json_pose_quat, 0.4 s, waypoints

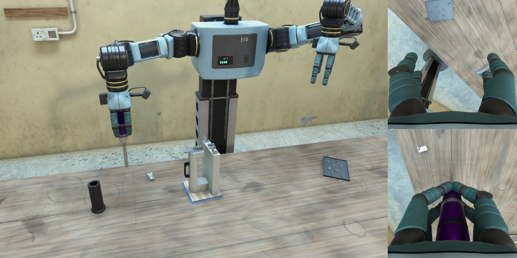R 504 -480 291, 0 0 -100, 100 0 0, 0, tips 19 -6 130, 19 6 131, -19 13 131, -19 -13 131. L 446 210 400, 0 0 -100, 77 -64 0, 112, tips 19 66 131, 19 -66 131, -19 -66 131, -19 66 131. Base. Camera 1327 -443 709, -87 19 -46, 22 98 0
{"right": {"position": [0.504, -0.480, 0.291], "rotation": [0.001, 0.708, 0.706, 0.000], "gripper": 0.000, "thumb": [0.019, -0.006, 0.130], "index": [0.019, 0.006, 0.131], "middle": [-0.019, 0.013, 0.131], "ring": [-0.019, -0.013, 0.131]}, "left": {"position": [0.446, 0.210, 0.400], "rotation": [0.002, 0.906, 0.423, -0.001], "gripper": 0.112, "thumb": [0.019, 0.066, 0.131], "index": [0.019, -0.066, 0.131], "middle": [-0.019, -0.066, 0.131], "ring": [-0.019, 0.066, 0.131]}, "base": [0.000, 0.000, 0.000]}

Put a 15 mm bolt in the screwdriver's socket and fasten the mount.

{"right": {"position": [0.504, -0.483, 0.291], "rotation": [0.001, 0.705, 0.709, 0.002], "thumb": [0.019, 0.001, 0.126], "index": [0.019, -0.010, 0.123], "middle": [-0.019, -0.002, 0.124], "ring": [-0.019, 0.003, 0.124]}, "left": {"position": [0.446, 0.208, 0.401], "rotation": [0.001, 0.906, 0.423, -0.001]}, "base": [0.000, -0.002, -0.001]}
